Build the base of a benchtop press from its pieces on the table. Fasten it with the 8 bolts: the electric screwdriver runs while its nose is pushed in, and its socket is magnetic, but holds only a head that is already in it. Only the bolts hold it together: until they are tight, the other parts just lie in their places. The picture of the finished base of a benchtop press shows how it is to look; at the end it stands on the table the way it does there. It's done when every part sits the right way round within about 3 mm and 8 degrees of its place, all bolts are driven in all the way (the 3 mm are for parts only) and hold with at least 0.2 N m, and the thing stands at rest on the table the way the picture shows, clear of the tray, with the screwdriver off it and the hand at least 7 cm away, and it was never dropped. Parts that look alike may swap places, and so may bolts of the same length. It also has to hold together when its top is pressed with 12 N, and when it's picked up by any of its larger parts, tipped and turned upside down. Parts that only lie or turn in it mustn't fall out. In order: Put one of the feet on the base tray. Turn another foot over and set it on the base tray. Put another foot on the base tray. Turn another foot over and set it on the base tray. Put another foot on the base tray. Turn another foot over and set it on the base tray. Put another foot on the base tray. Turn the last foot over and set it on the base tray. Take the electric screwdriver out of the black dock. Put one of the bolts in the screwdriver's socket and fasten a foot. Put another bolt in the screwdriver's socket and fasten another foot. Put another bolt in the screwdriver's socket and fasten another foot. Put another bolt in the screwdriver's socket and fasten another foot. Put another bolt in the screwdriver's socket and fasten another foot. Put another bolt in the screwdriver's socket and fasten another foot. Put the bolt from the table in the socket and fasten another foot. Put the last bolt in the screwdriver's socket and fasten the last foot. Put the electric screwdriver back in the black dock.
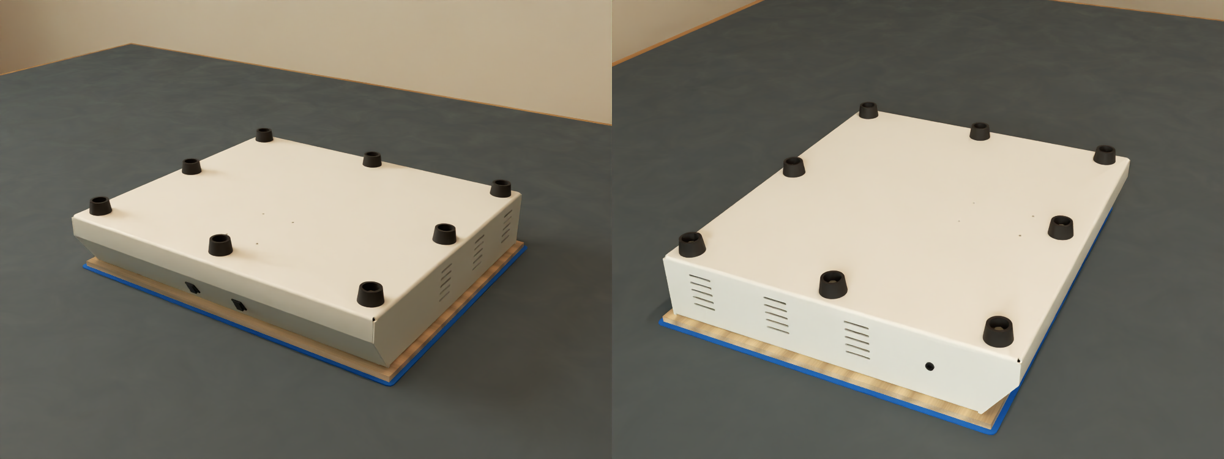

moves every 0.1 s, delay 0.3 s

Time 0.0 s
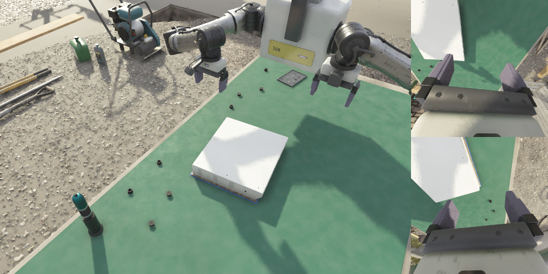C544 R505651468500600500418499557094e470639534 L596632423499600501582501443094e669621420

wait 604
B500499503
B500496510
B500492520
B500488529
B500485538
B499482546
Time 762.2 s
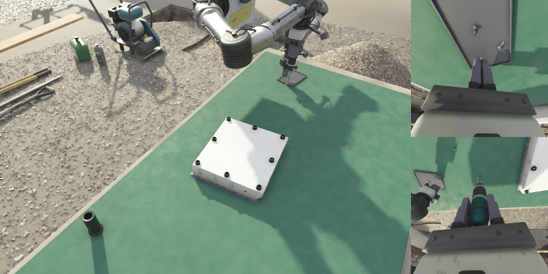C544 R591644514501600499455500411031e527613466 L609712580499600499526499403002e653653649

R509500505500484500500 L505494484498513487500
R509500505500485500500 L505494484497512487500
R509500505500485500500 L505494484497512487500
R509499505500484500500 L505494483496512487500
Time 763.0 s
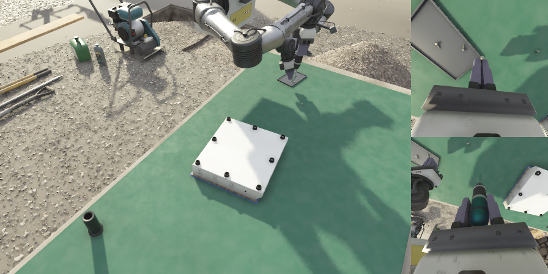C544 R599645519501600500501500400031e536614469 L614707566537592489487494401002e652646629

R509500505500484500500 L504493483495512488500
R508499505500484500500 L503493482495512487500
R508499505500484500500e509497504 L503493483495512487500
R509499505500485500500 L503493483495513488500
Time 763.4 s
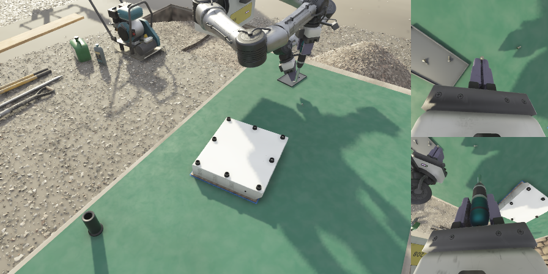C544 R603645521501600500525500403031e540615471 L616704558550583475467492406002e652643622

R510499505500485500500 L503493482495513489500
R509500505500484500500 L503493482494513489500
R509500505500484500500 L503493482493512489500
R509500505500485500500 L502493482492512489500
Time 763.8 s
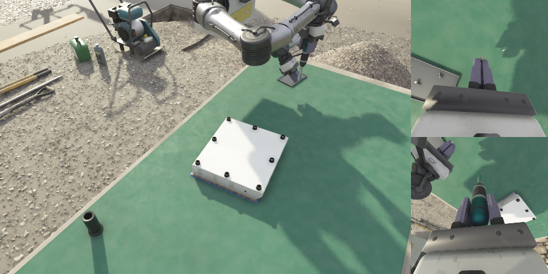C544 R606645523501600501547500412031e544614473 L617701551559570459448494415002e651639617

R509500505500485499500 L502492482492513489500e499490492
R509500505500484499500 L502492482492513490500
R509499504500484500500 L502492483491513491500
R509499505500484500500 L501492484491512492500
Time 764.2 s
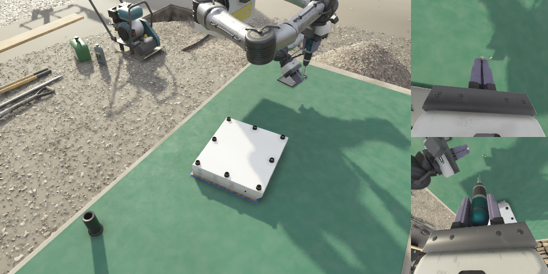C544 R610645526501600501567500426031e548615475 L619698543560555442432496426002e650636613

R509500506500485500500 L501494486492510494500
R509500505500485500500 L500495489494508495500e502506506
R508499504500485500500 L500497492496506496500
R507499505500487500500e506496504 L500499496497504498500e502507507
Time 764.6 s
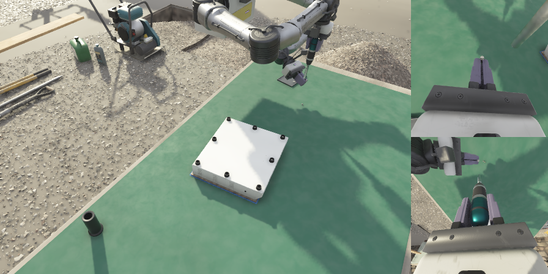C544 R614645528501600501583500445031e552615477 L619694535554538425419499441002e650632611

R506499504500489500500
R505499502500491499500
R504499501500494499500
R502499501500497500500
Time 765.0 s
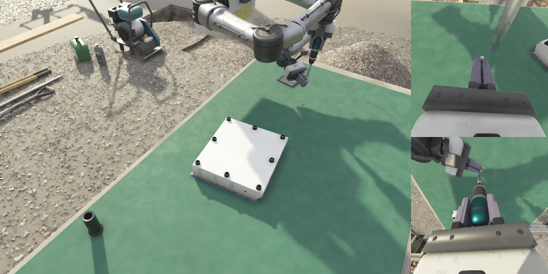C544 R618645530500600502593500464031e555615480 L619692531548529417414500450002e650635613

hold
hold
hold
hold
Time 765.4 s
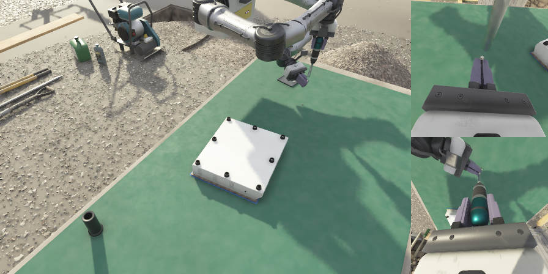C544 R619645531501600502596500473031e556615481 L619693531548529417414499450002e651635614

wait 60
R501501500
R501506499500499500500
R500508499
R500507499
R500504500
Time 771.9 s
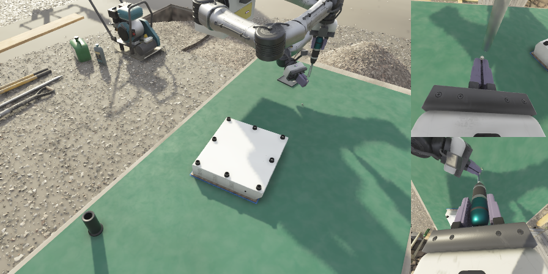C544 R619646531501600502596500473031e557615481 L619692531548529417414499450002e651635614

R500503500 L501499500
R500503500
R500502500
R500501500
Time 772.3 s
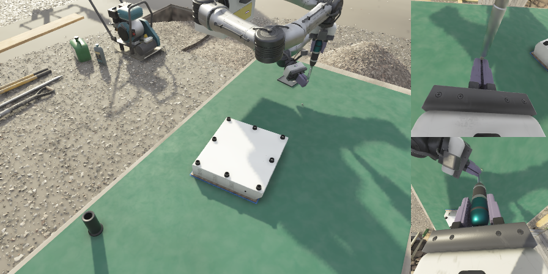C544 R619649531501600502597500474031e556617480 L619693531548529417414499450002e651635614

R500501500 L500500499
R501501499
R500502500
R500502500500503500500
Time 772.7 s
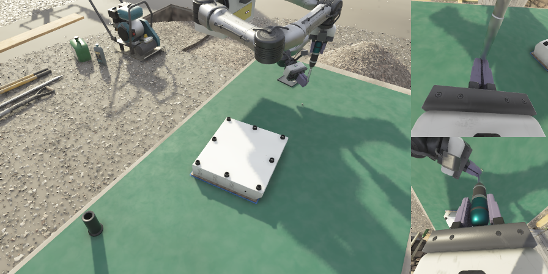C544 R619650531501600502597500474031e556617480 L620692531548529417414499450002e651635614

R500501500500507500500
R500501500500512500500
R500501500500516500500
R500501500500518500500
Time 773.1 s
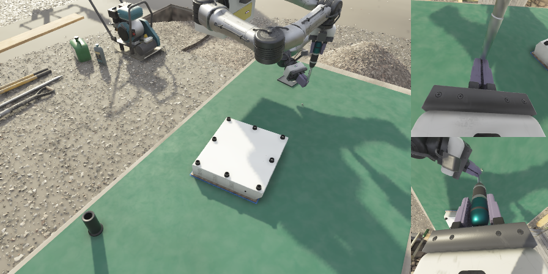C544 R619650531501600501596500473031e556617480 L620693531548530417414499450002e651635614

R500501500500519500500
R500501500500519501500
R501501500500519501500
R500501500500519500500
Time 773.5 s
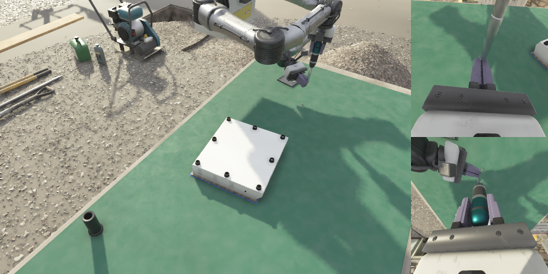C544 R620650531501600501588500452031e556618480 L620693531548530417414499450001e651635614

R500501500500519500500
R500501500500519500500e500497500
R500501500500519500500
R500500500500519500500
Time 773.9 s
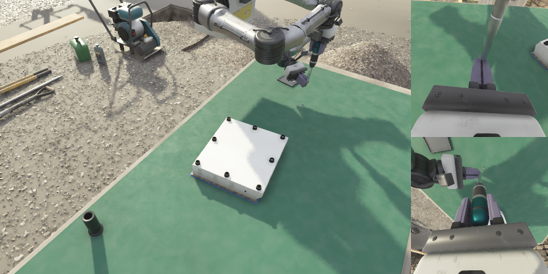C544 R620650531501600501570500429031e556618481 L620693531548530417414499450002e651635614

R500501500500519500500
R501500500500519500500
R501500500500519500500
R500500500500519500500
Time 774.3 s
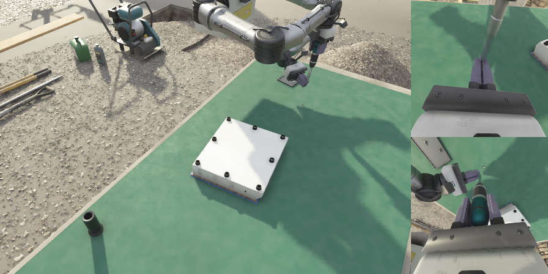C544 R620650531501600500547500412031e556617480 L620693531548529417414499450002e650635614

R500500500500519500500
R500500500501519500500
R500500500500519500500
R500500500500513500500
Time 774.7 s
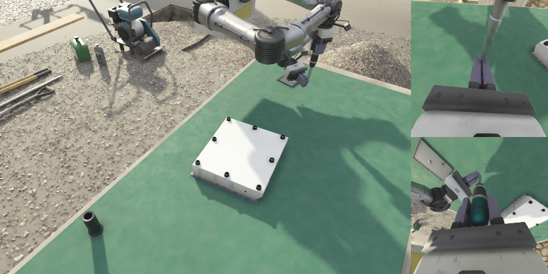C544 R620650531501600500519500402031e556618481 L620692531548529417414499450002e651635614

R501500500500500500500
R501500500501493500500
hold
R500499500500498500500
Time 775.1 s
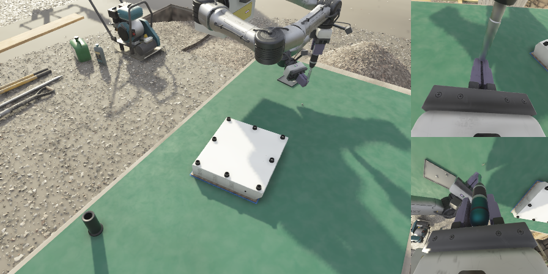C544 R620651531501600499493500400031e556618481 L619692531548529417414499450002e651635614

hold
hold
hold
hold
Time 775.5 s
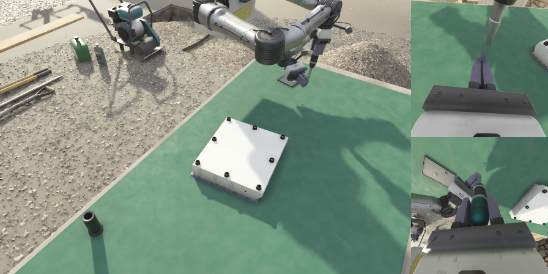C544 R620651531501600500500500400031e557618481 L620692531548529417414499450002e651635614

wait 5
R500500500500501500500
R501500500500503500500
R501501500500504500500
R501501500500500500500
R500501500500495499500
R500501500500498499500e499498499
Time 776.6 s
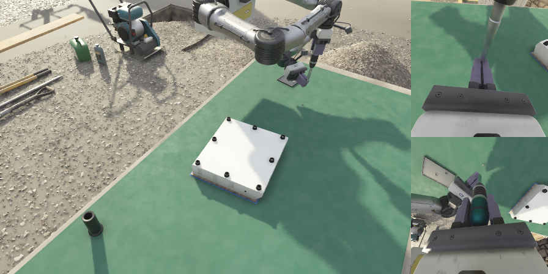C544 R620651531501600500498500400031e557618481 L619692531548529417414499450002e651635614

R500501500501504500500 L499499500500500500514
L500499500500500499512
R501500500500501499500 L501498499499500499500
R500500500
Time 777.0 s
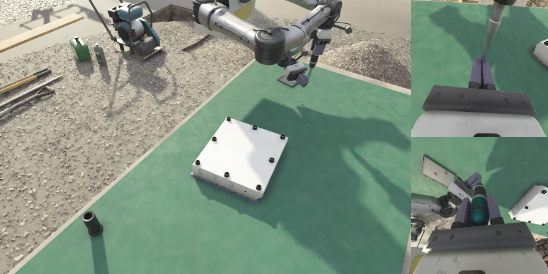C544 R620651531501600500500500400031e557618481 L620693531548530417414499450002e651635614

hold
hold
hold
R501496500
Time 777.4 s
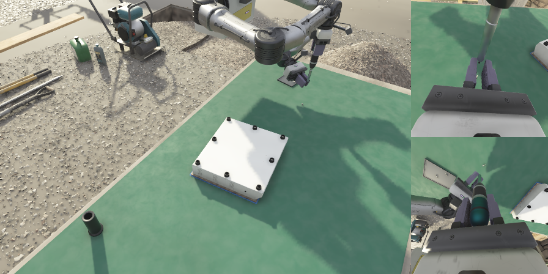C544 R620651531501600500496500400031e556618481 L619692531548529417414500450014e651635614

R500492500
R500487500
R500485500
R500487500 L500500500
R500490500
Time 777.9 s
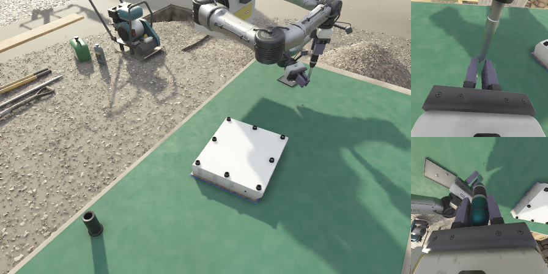C544 R620650531501600500496500400031e557617481 L620692531548529417414500450014e651635614

R501493500
R501496500
R500498500
hold
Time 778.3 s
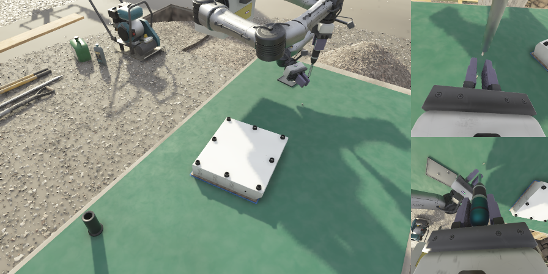C544 R620645531501600500496500400031e557615481 L619692531548529417414500450014e651635614

hold
hold
hold
hold
hold
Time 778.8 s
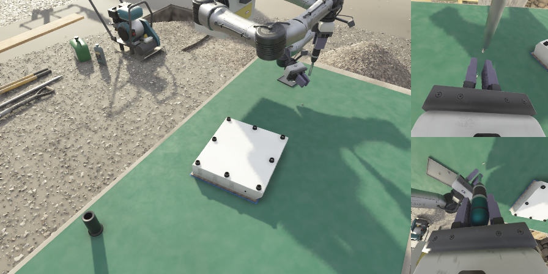C544 R620644531501600500496500400031e557614481 L619692531548529417414500450014e651635614

hold
hold
hold
hold
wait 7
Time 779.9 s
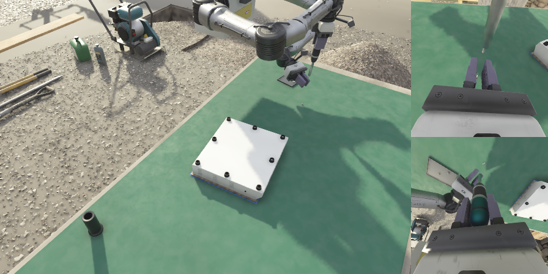C544 R620644531501600500496500400031e557614481 L619692531548529417414500450014e651635614

hold
hold
hold
hold
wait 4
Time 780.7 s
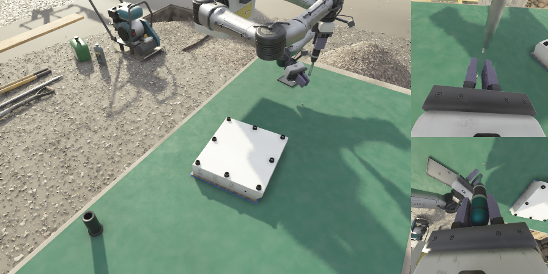C544 R620644531501600500496500400031e557614481 L619692531548529417414500450014e651635614

hold
hold
hold
hold
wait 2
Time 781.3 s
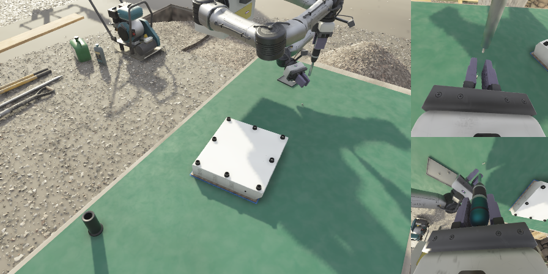C544 R620644531501600500496500400031e557614481 L619692531548529417414500450014e651635614

hold
hold
hold
hold
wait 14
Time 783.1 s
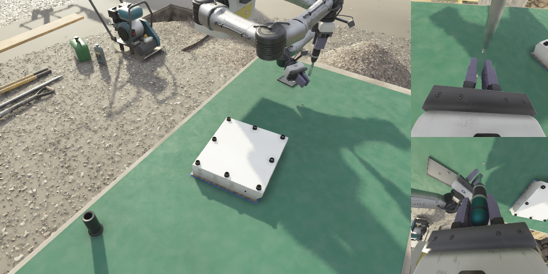C544 R620644531501600500496500400031e557614481 L619692531548529417414500450014e651635614

hold
hold
hold
hold
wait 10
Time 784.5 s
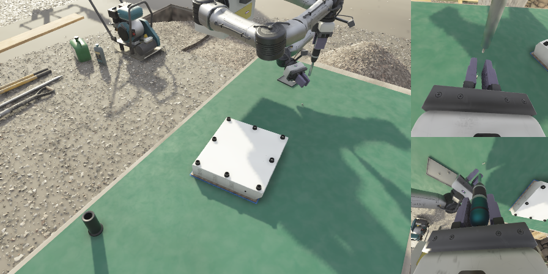C544 R620644531501600500496500400031e557614481 L619692531548529417414500450014e651635614

hold
hold
hold
hold
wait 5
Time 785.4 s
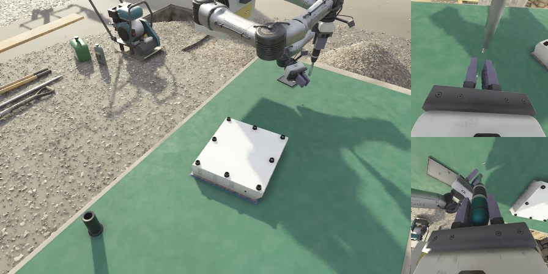C544 R620644531501600500496500400031e557614481 L619692531548529417414500450014e651635614

hold
hold
hold
hold
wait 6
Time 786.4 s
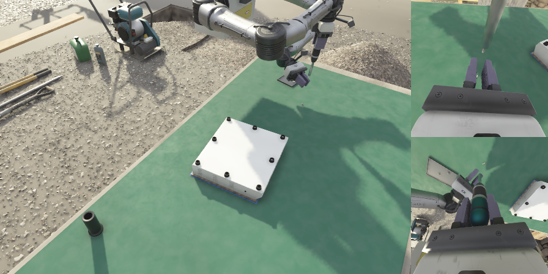C544 R620644531501600500496500400031e557614481 L619692531548529417414500450014e651635614

hold
hold
hold
hold
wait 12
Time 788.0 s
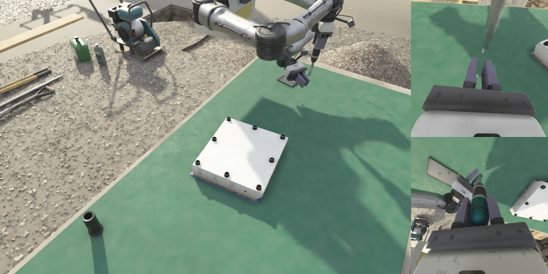C544 R620644531501600500496500400031e557614481 L619692531548529417414500450014e651635614

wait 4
L500500501
R497496497500501500500e496494497 L497500506
R493493495500503500500e492489494 L493500513500499501503
R485496490500506500500 L492502518502497502500e502505506
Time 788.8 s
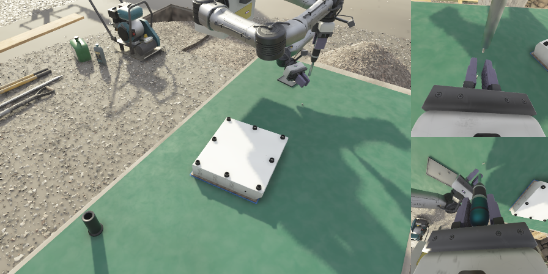C544 R620644531501600500496500400031e557614481 L619692531548529417414500450014e651635614

R478502485500508500500e478499486 L494505521505494504497
R472503481500511501500 L498505520508490506500
R469501477500513500500 L501503516509488506493
R467505475500514500500 L503506514509487507500
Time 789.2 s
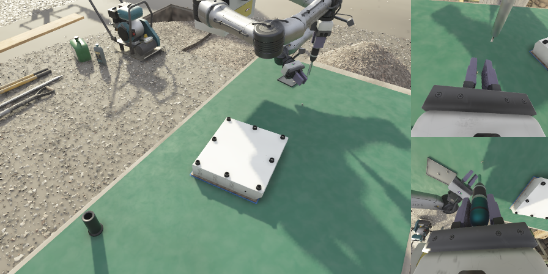C544 R617643529502600500492500400031e554612479 L617693536549530419415499448015e651636615

R466505475500514500500 L502507515508487508500
R465505475500514501500 L503507516508487509500
R465503475500514501500 L503506516507487510500
R465503475500514500500 L502506516506487511500
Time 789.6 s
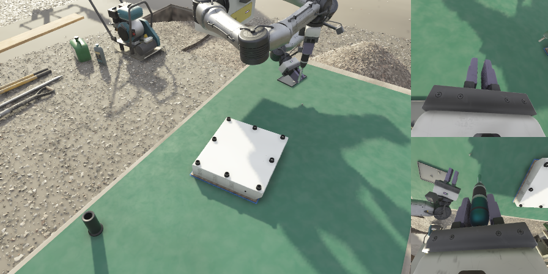C544 R604644519502600499473500404031e539613470 L617695544558545432425498434010e651638617

R465504475500514500500 L501507516506487511500
R465505475500514501500 L501507515506487511500
R465504475500514500500e454498496 L502506515505487511500
R465503475500514500500 L502506515504487511500
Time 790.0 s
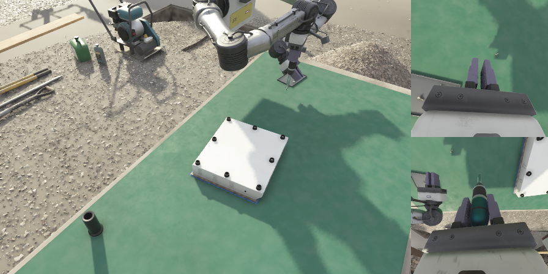C544 R589646508501600499453500412031e520615464 L618698551562561450440495420010e651642621

R465503474500515500500 L500506516504487511500
R465504475500515500500 L500506516504487512500
R465505476500514501500 L501506516504488512500
R465505476500514501500 L501506516504488512500
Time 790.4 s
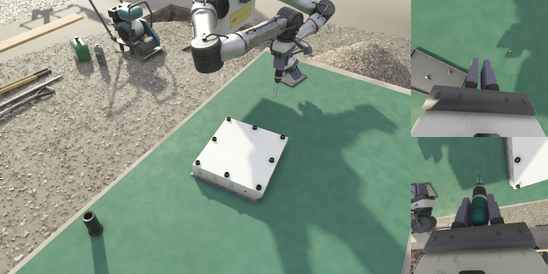C544 R573649497501600499435500424031e500615462 L618701558558574467457493410010e652646625

R465504476500514500500 L500506515504487511500
R465504475500514500500 L500506515504487511500
R465504475500514500500 L499505514503488512500
R466504476499514500500 L500505515503487512500
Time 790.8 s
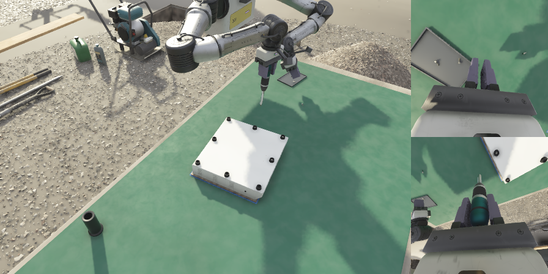C544 R558651485500600499420500440031e479616464 L618703565548586482477492403010e652649632

R466504476499514500500 L500505515502487512500e502502517
R465505475500514501500 L500506515501487512500
R464505476500514501500 L500505514501487512500
R464505476500514500500 L499505514501488512500
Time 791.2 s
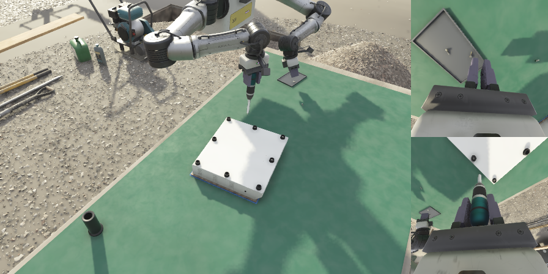C544 R543653474501600499409500459031e461615470 L618706572534594494498495400010e652652639

R465505476500514500500 L499505514500488512500
R466504476500514500500e477499518 L500505514499487512500
R467503477500513500500 L500504513498487512500
R473504481500511500500 L499503512498489510500
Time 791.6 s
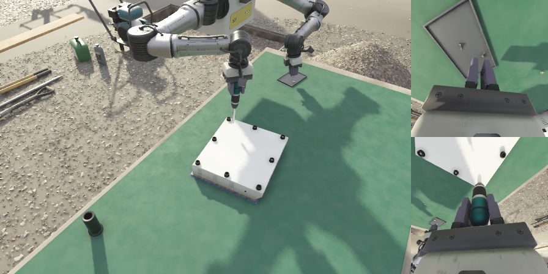C544 R527656463500600499402500479031e446613478 L618708579517599500518497402010e653653648

R480506485499509500500 L500502510498490509500
R488508490499505501500 L500503506498492507500
R494509496500502501500 L500502504498495504500
R498506499 L500501502499498502500
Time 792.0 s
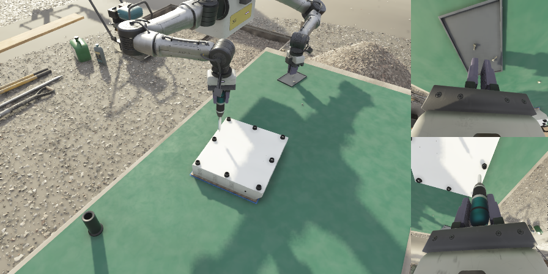C544 R513658453500600499400500499031e438612485 L617710585500600499536500407010e652655659

L500500501
hold
hold
hold
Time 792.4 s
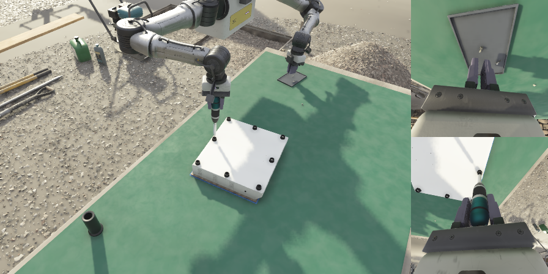C544 R510662451499600499400499504031e436611487 L617711587493600496544500410010e651655664

hold
hold
hold
hold
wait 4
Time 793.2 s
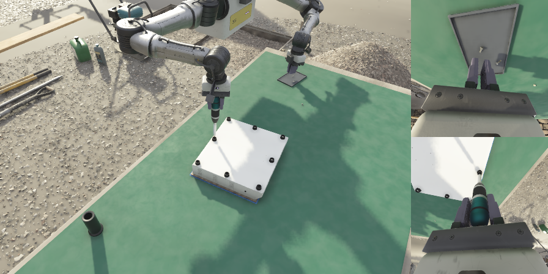C544 R510662451499600499400499504031e436611487 L617711587492600496544500410010e651655664

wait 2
R500500499
R500501498
R499502498
R499502499
R500502500
R500502500
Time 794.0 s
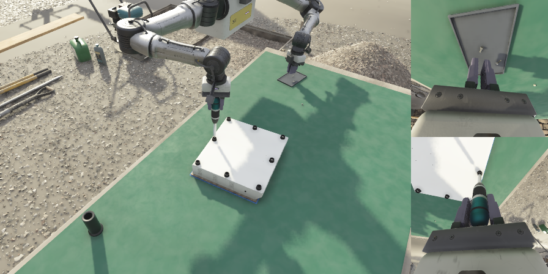C544 R510662450499600499400499504031e436611486 L617711587492600496544500410010e651655664

R500502500
R500502500
R500501500
R500501500
